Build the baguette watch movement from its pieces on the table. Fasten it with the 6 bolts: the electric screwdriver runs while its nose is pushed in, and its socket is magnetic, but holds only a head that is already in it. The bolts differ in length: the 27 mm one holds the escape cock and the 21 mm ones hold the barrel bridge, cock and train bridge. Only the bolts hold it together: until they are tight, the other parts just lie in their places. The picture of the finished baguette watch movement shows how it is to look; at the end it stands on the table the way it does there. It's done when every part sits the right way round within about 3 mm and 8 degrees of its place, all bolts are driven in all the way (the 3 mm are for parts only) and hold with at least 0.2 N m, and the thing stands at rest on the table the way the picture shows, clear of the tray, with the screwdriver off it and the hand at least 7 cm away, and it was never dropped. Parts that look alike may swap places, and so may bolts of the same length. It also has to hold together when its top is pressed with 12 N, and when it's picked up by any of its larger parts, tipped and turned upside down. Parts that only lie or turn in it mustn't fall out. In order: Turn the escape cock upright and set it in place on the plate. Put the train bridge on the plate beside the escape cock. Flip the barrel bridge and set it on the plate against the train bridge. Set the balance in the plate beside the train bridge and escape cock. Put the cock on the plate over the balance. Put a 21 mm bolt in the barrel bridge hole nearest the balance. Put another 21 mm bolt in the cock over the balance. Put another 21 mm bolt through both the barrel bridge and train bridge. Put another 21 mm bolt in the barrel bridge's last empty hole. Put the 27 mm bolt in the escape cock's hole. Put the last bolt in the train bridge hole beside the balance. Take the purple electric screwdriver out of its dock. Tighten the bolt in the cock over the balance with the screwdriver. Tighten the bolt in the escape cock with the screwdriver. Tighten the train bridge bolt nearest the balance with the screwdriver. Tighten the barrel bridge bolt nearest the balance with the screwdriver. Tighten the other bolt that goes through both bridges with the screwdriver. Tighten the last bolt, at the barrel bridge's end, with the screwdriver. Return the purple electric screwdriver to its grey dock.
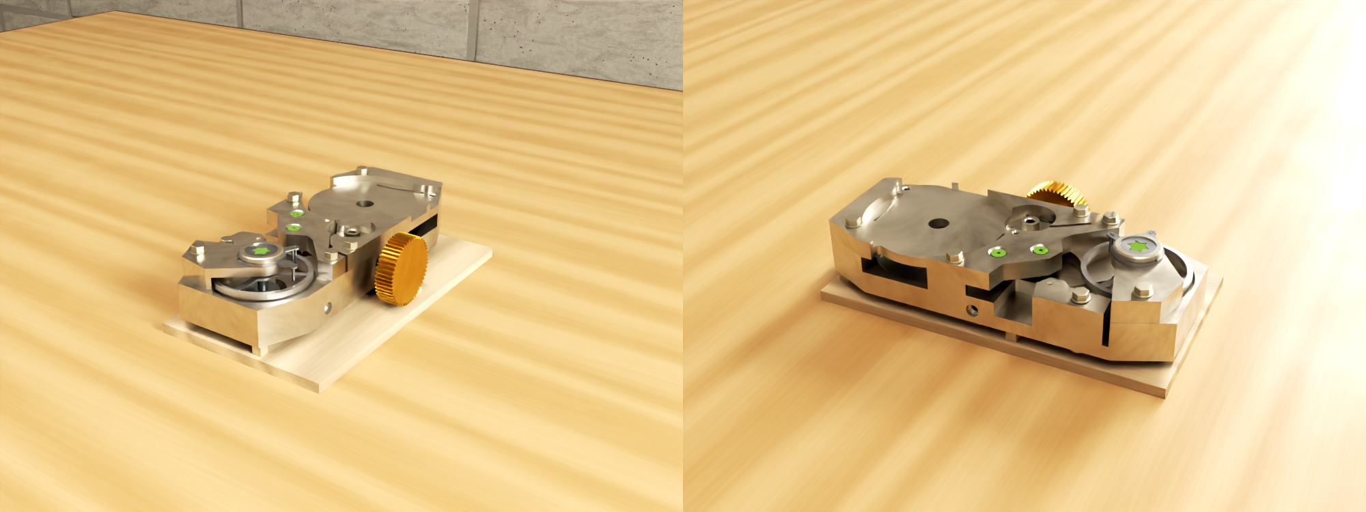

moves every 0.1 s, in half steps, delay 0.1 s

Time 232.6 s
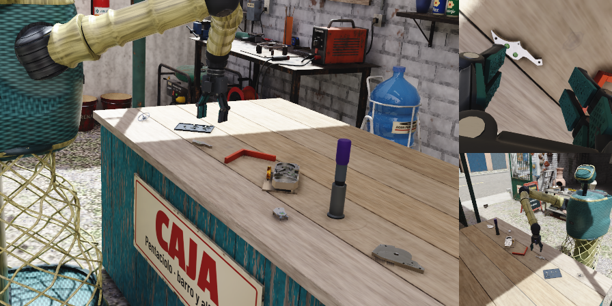C517 R490628780497600496588501452076e492517674

R469516533504464498500e506516526
R469520533504464498500
R469532533504464498500
R471542533504466500500
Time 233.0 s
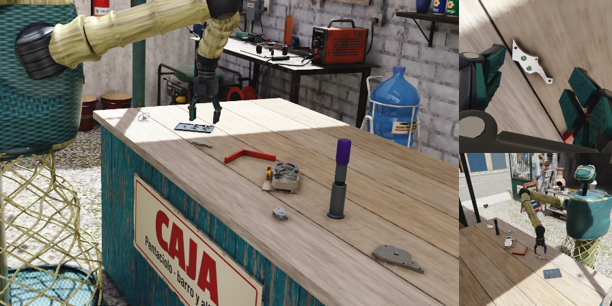C517 R483632787500600499597500478076e493519680

R478544522502476500500e510532526
R490538510502490500500
R496522502
R498508500
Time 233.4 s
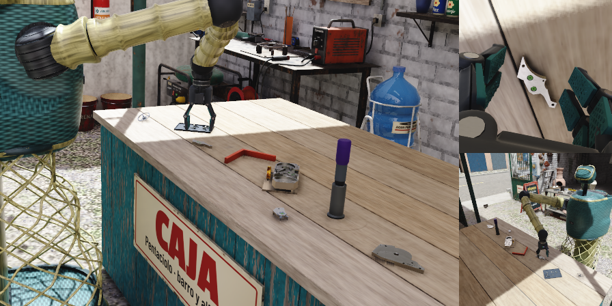C517 R479641791500600500600500492076e495525686

hold
hold
hold
hold
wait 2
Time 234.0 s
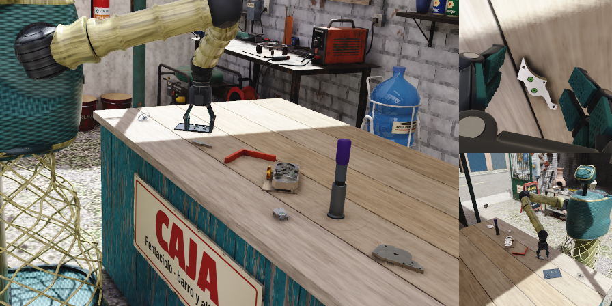C517 R479641791500600500600500492076e495526687

hold
hold
hold
hold
hold
R500500500500498500500
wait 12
R500502500500500500484
R500512500
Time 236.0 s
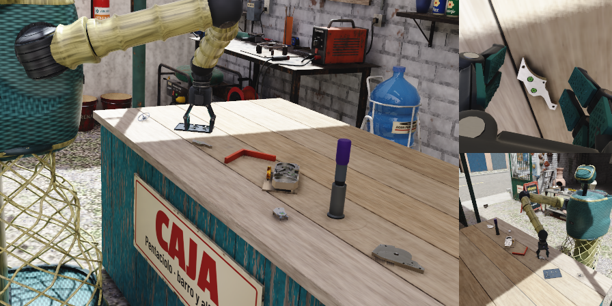C517 R479641791500600500600500493076e495526687

R502524500
R502536500e506522508
R502538500
R500532500
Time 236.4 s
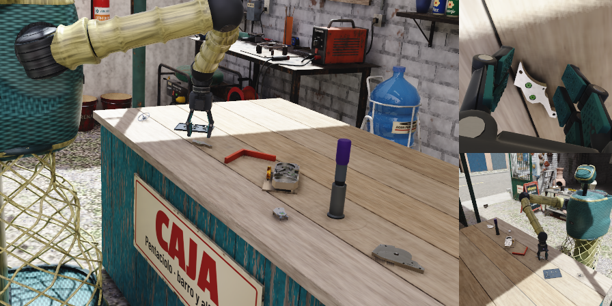C517 R480647791500600500600500492060e495528688

R500522500
hold
hold
hold
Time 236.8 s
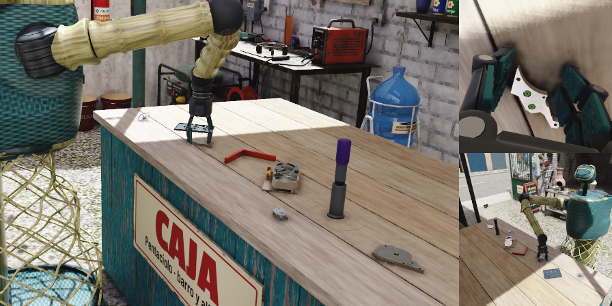C517 R480651791500600500600500493060e496531689

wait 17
R500500500500500500471
hold
hold
hold
